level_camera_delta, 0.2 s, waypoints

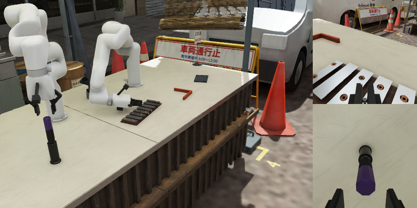R -471 500 1097, 0 100 0, -99 0 -14, 54. L -132 705 1596, 97 21 10, 11 0 -99, 6. Camera 757, -1 41 91, 100 3 0

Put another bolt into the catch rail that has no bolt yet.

R500500500500499500500 L500502500500499500494
